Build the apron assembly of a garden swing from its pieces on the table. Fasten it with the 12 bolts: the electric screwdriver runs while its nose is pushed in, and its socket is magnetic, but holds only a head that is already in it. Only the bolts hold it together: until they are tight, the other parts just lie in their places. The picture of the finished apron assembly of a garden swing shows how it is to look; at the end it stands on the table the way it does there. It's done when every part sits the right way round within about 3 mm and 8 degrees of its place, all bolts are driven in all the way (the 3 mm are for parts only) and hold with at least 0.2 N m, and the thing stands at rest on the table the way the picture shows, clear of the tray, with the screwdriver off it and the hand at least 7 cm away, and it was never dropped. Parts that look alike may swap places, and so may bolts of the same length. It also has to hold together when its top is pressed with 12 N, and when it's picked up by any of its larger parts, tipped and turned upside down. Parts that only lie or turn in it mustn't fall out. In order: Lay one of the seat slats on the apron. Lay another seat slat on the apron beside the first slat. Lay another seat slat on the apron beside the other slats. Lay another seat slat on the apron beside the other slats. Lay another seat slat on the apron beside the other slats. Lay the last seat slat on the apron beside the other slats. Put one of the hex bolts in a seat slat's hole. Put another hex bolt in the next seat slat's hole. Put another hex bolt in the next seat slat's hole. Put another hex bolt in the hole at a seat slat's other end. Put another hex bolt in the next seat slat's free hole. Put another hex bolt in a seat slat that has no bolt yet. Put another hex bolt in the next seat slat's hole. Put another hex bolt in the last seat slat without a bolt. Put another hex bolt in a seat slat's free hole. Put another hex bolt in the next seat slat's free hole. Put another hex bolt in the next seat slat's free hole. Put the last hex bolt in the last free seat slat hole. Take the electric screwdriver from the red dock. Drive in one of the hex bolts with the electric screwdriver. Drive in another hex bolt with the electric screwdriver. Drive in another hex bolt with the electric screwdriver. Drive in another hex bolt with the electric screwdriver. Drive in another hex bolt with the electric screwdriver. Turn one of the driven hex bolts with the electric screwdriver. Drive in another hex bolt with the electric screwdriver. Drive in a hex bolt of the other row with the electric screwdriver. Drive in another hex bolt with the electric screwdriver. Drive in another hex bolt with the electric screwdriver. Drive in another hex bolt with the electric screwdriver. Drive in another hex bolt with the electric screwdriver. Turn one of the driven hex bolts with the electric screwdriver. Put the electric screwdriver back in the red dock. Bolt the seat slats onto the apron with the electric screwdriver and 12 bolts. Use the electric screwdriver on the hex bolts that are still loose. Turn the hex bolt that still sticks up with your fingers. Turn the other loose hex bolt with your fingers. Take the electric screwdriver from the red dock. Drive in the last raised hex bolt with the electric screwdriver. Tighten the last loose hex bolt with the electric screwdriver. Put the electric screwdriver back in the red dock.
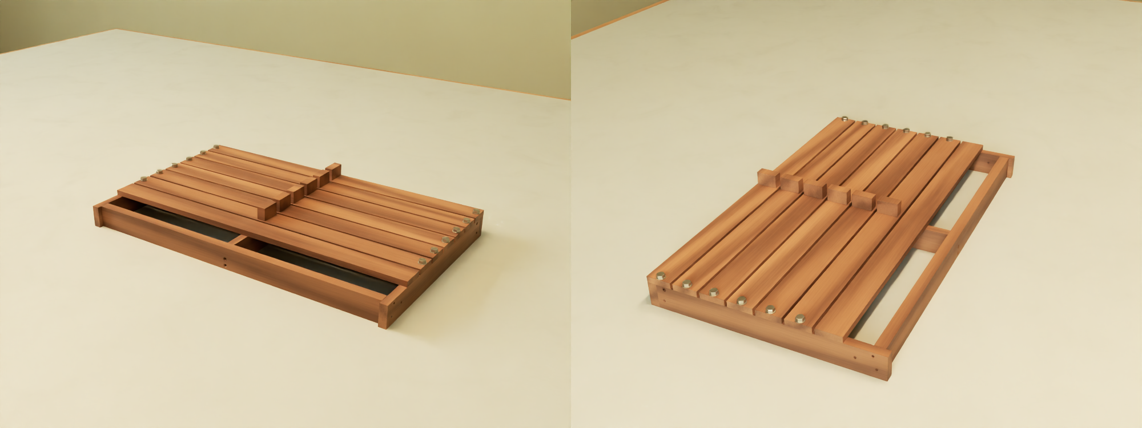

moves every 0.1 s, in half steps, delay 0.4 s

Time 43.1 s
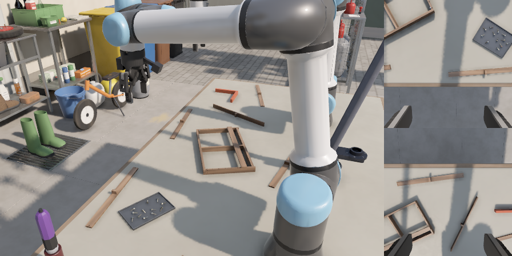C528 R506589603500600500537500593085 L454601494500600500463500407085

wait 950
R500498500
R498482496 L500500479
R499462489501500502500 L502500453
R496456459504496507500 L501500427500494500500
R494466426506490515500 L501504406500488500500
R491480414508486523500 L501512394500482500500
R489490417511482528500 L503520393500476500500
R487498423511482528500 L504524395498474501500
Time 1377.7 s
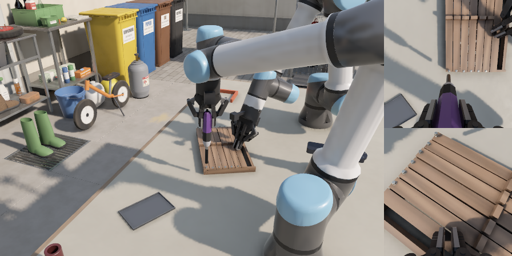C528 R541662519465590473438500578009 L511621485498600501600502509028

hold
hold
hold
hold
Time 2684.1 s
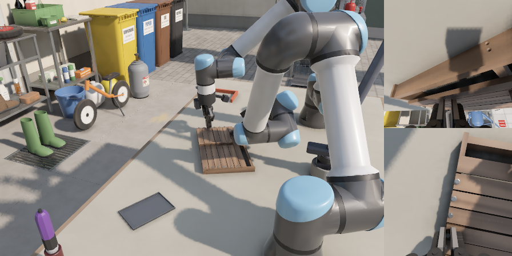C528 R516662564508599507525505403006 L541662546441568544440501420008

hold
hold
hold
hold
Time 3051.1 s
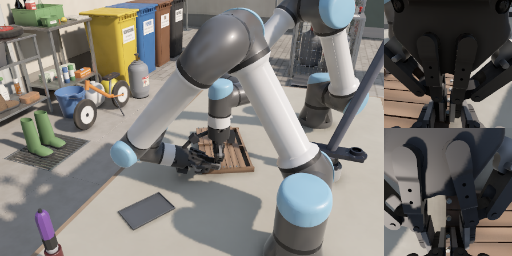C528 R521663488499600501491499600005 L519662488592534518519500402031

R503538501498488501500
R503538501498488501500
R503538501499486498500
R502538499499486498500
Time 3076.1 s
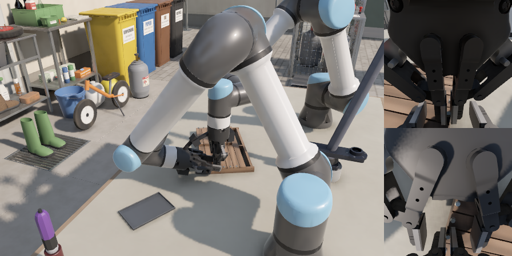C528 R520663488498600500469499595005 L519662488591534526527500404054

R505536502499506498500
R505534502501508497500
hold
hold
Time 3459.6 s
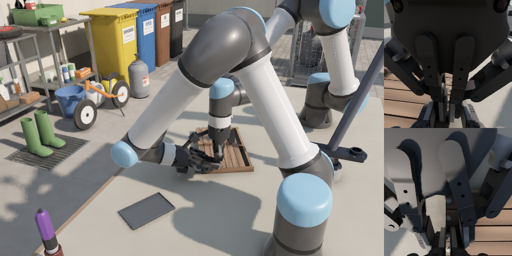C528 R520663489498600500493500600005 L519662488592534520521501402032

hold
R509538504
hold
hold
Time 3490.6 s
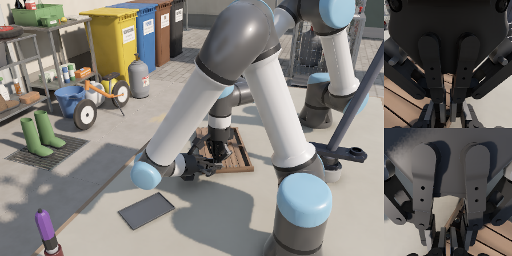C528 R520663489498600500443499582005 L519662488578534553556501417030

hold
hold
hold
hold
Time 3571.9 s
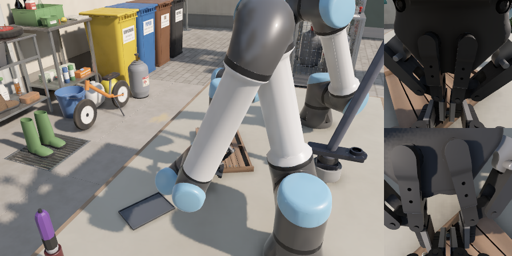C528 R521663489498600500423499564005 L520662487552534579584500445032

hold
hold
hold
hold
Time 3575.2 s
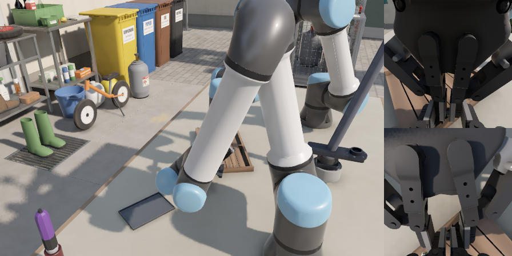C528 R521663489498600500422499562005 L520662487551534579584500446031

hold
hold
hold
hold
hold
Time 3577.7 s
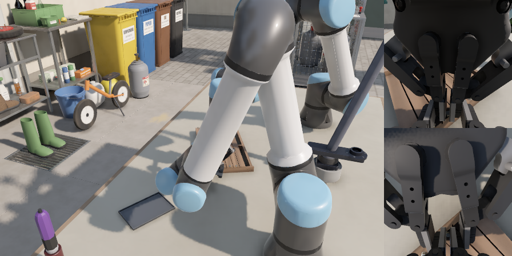C528 R521663489498600500421499562005 L520662487551534579584500445031

hold
hold
hold
hold
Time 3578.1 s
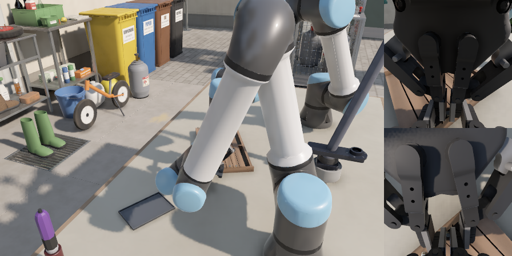C528 R521663489498600500421499562005 L520662487551534579584500445031

hold
hold
hold
hold
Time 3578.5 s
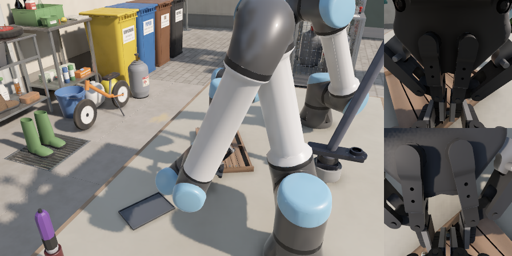C528 R521663489498600500421499562005 L520662487551534579584500445031

hold
hold
hold
hold
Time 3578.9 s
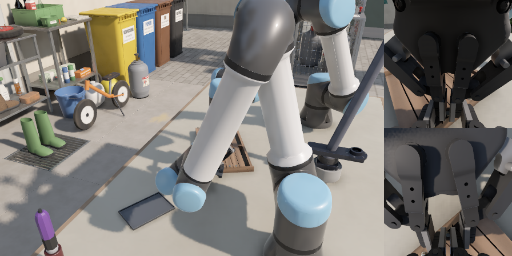C528 R521663489498600500421498562005 L520662487551534579584500445031

hold
hold
hold
hold
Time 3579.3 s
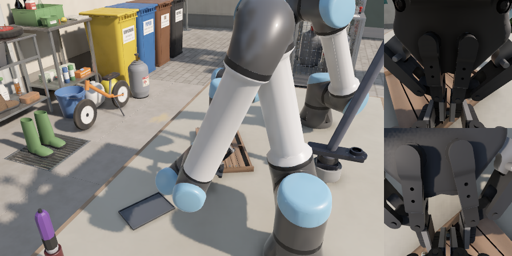C528 R521663489498600500421499562005 L520662487551534579584500445031

hold
hold
hold
hold
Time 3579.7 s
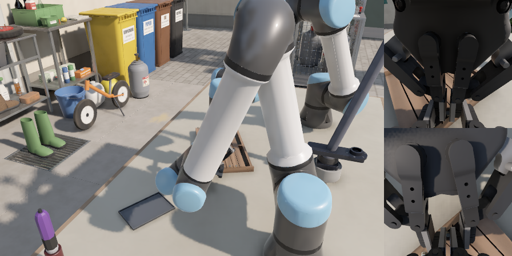C528 R521663489498600500421498562005 L520662487551534579584500445031

hold
hold
hold
hold
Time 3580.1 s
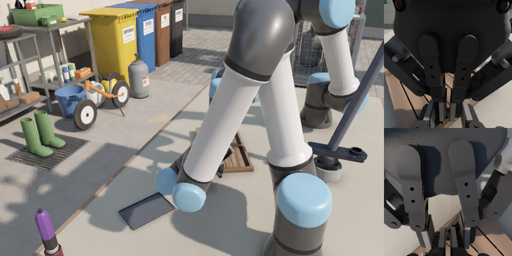C528 R521663489498600500421499562005 L520662487551534579584500445031

hold
hold
hold
hold
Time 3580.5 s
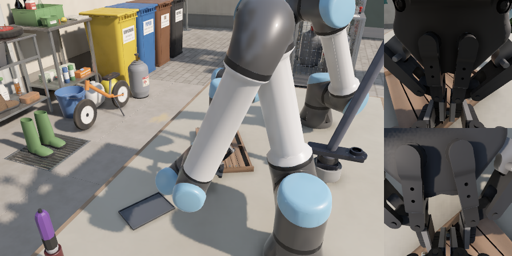C528 R521663489498600500421498562005 L520662487551534579584500445031

hold
hold
hold
hold
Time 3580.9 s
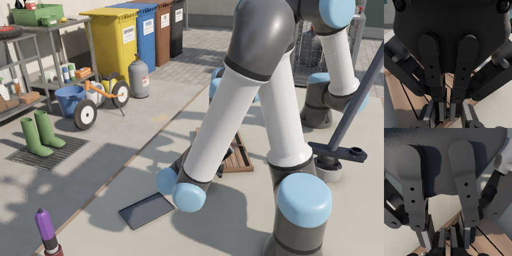C528 R521663489498600500421499562005 L520662487551534579584500445031

hold
hold
hold
hold
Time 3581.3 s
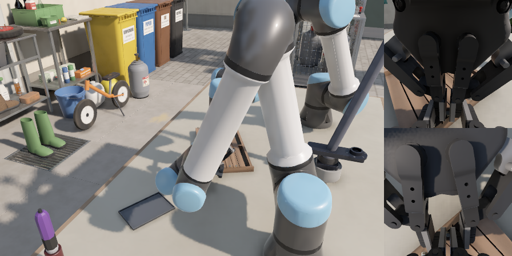C528 R521663489498600500421499562005 L520662487551534579584500445031

hold
hold
hold
hold
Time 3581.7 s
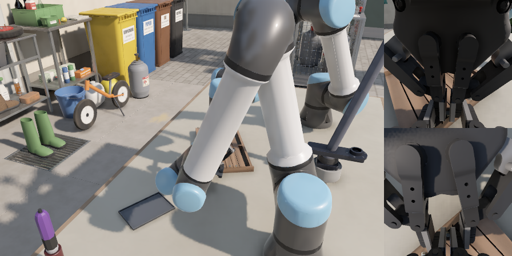C528 R521663489498600500421499562005 L520662487551534579584500445031

hold
hold
hold
hold
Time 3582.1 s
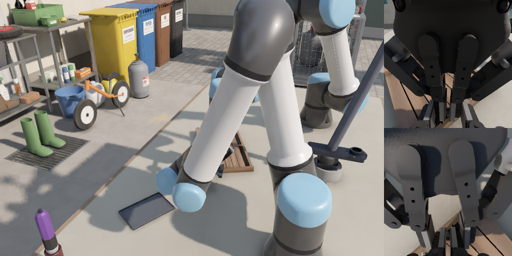C528 R521663489498600500421499562005 L520662487551534579584500445031

hold
hold
hold
hold
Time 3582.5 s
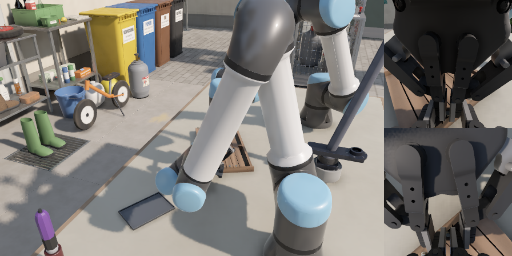C528 R521663489498600500421498562005 L520662487551534579584500445031

hold
hold
hold
hold
hold
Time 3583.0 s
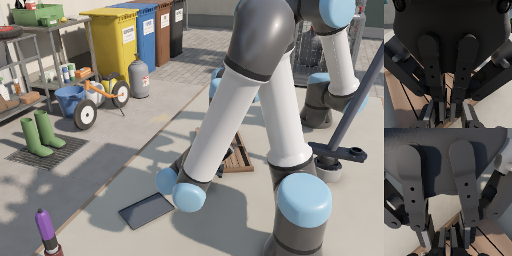C528 R521663489498600500421498562005 L520662487551534579584500445031

hold
hold
hold
hold
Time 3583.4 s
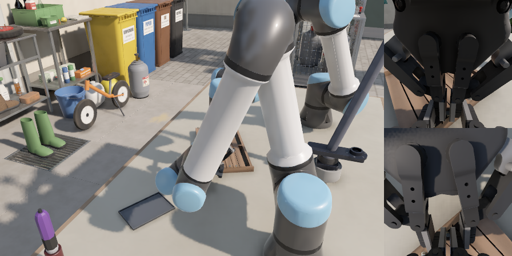C528 R521663489498600500421498562005 L520662487551534579584500445031

hold
hold
hold
L500500500
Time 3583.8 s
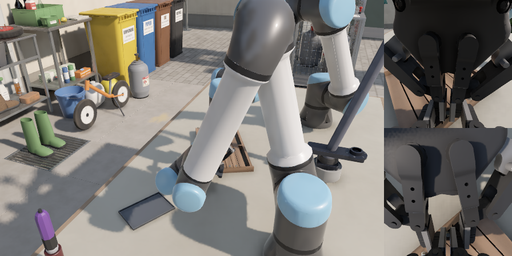C528 R521663489498600500421498562005 L520662487551534579584500445031

hold
hold
hold
hold
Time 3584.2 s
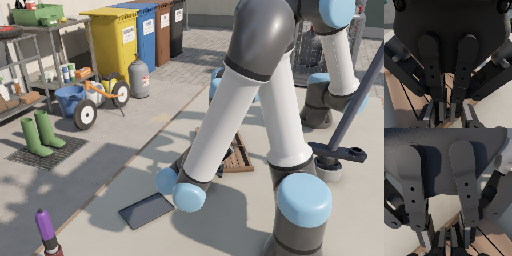C528 R521663489498600500421498562005 L520662487551534579584500445031

hold
hold
hold
hold
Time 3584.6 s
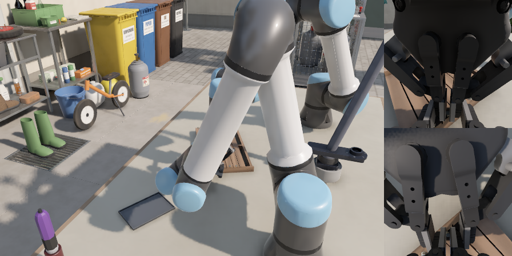C528 R521663489498600500421499562005 L520662487552534579584500445031

hold
hold
hold
hold
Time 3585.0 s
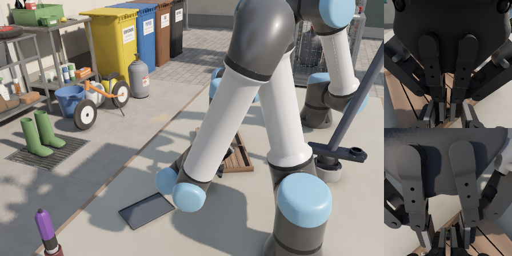C528 R521663489498600500421499562005 L520662487552534579584500445031

L500500500500500500523
hold
hold
hold
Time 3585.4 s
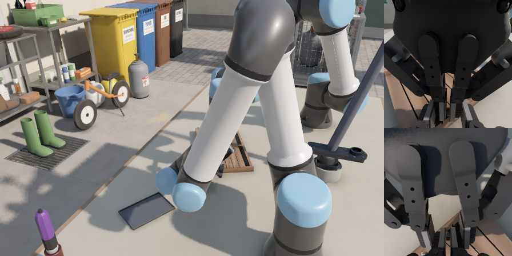C528 R521663489498600500421499562005 L520662487551534579584500445031

hold
hold
hold
hold
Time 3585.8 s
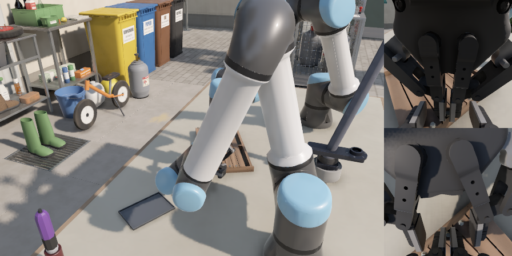C528 R521663489498600500421498562005 L520662487551534579584500445054

hold
hold
hold
hold
hold
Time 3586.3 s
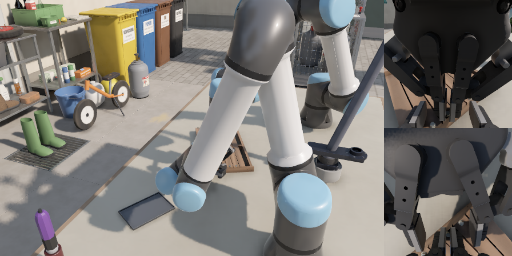C528 R521663489498600500421498562005 L520662487551534579584500445054

hold
hold
hold
L500500500500498500500
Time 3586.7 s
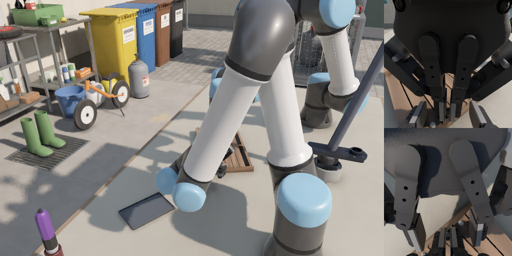C528 R521663489498600500421498562005 L520662487551534579584500445054

hold
L501502502
hold
hold
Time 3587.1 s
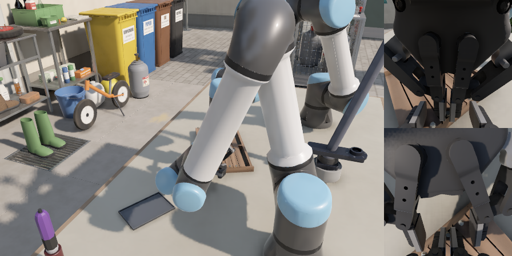C528 R521663489498600500421498562005 L520662487551534579584500446054

hold
hold
hold
hold
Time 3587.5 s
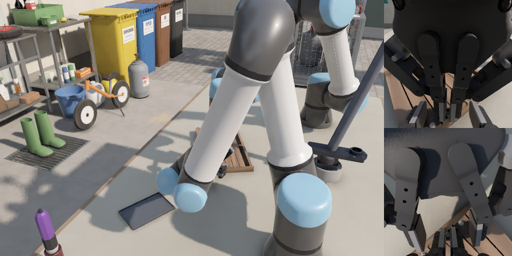C528 R521663489498600500421498562005 L520662487551534579584500446054

hold
hold
hold
hold
L500500500500500500460
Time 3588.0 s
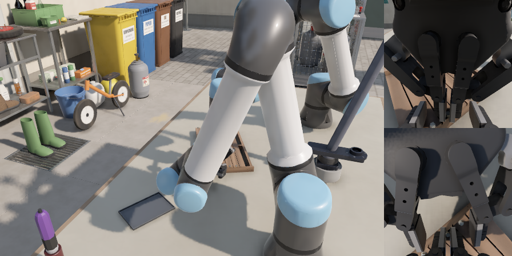C528 R521663489498600500421498562005 L520662487551534579584500446054

L500500500500500500460
L500500500500500500460
L500500500500500500466
hold
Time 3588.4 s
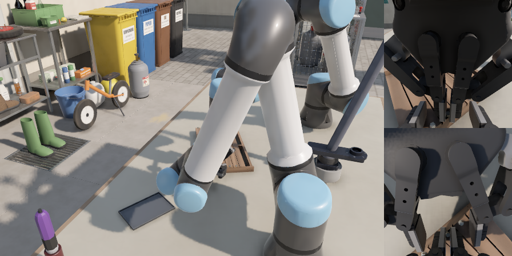C528 R521663489498600500421498562005 L520662487551534579584500446053

hold
hold
hold
hold
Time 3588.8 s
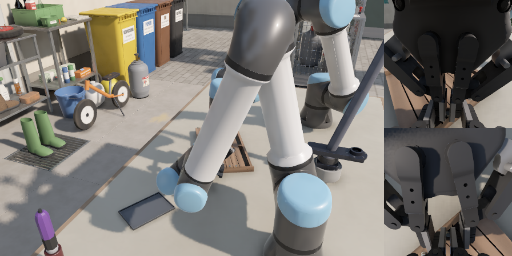C528 R521663489498600500421498562005 L520662487551534579584500446031

hold
hold
hold
hold
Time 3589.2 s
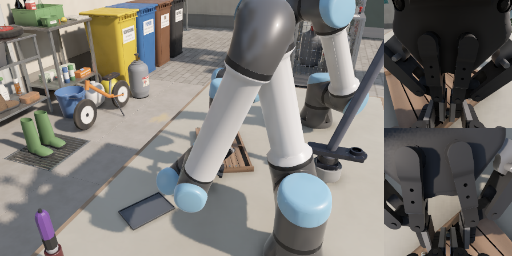C528 R521663489498600500421498562005 L520662487551534579584500446031

hold
hold
hold
hold
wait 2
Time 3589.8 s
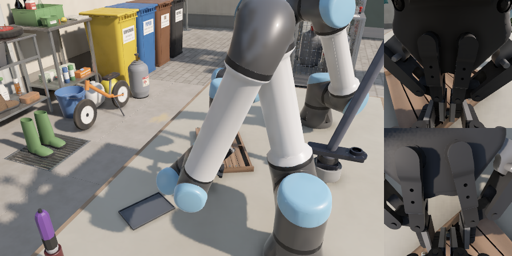C528 R521663489498600500421498562005 L520662487551534579584500446031

hold
hold
hold
hold
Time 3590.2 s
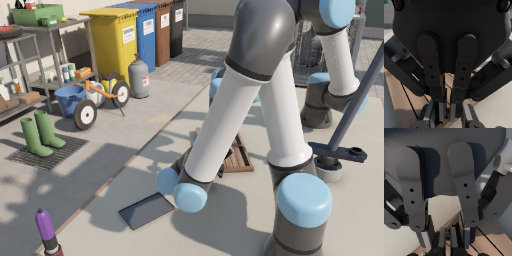C528 R521663489498600500421498562005 L520662487551534579584500446031

hold
hold
hold
hold
hold
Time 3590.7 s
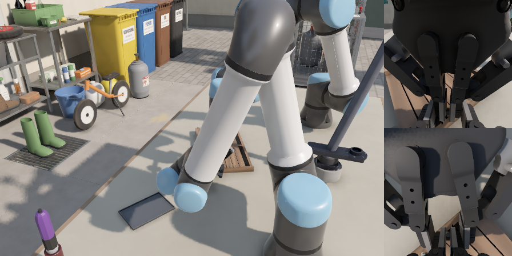C528 R521663489498600500421498562005 L520662487551534579584500446031

hold
hold
hold
hold
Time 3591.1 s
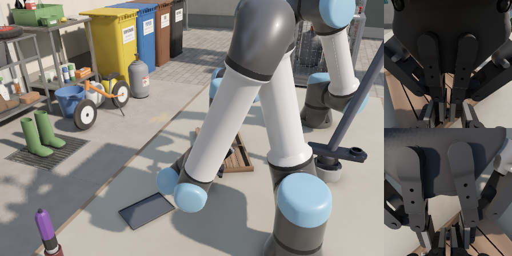C528 R521663489498600500421498562005 L520662487551534579584500446031

hold
hold
hold
hold
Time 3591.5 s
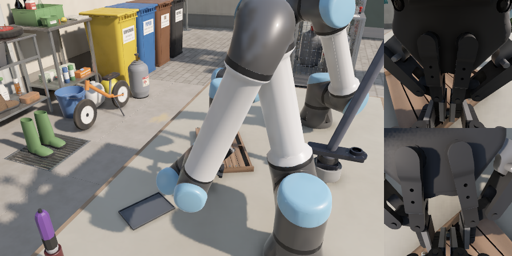C528 R521663489498600500421499562005 L520662487551534579584500446031

hold
hold
hold
hold
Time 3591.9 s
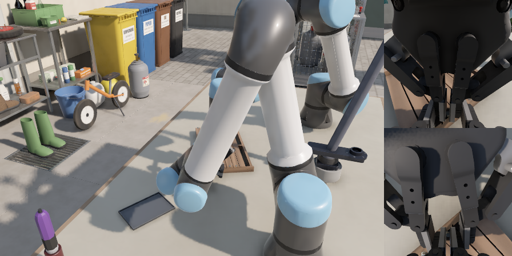C528 R521663489498600500421499562005 L520662487551534579584500446031

hold
hold
hold
hold
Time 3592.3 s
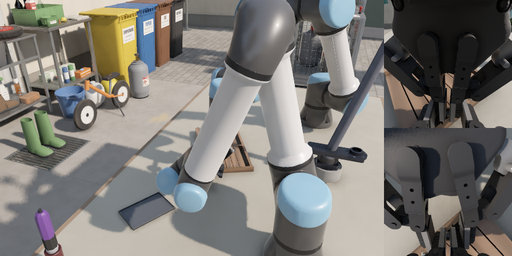C528 R521663489498600500421499562005 L520662487551534579584500446031

hold
hold
hold
hold
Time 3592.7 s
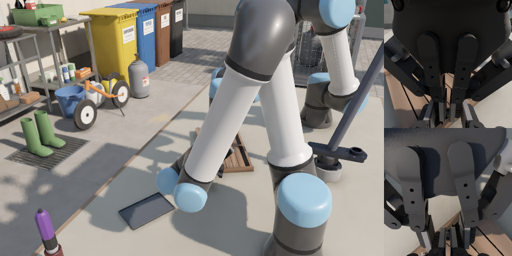C528 R521663489498600500421499562005 L520662487551534579584500446031

hold
hold
hold
hold
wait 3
